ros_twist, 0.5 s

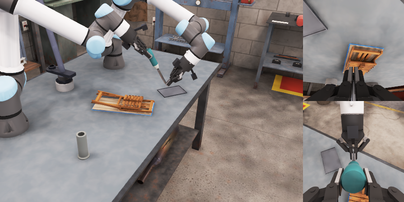R 495 70 290, 63 37 -69, 49 -87 -2, 34. L 598 131 135, -52 -31 -80, 52 -85 -1, 2. Camera 1077 -1069 772, -38 78 -51, 89 45 3

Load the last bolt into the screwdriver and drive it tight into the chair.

right_twist: {linear: {x: 0.000, y: 0.000, z: 0.000}, angular: {x: 0.00, y: 0.00, z: 0.00}}
right_gripper: {position: 0.000}
left_twist: {linear: {x: 0.000, y: 0.000, z: -0.001}, angular: {x: 0.00, y: 0.00, z: 0.00}}
left_gripper: {position: 0.017}
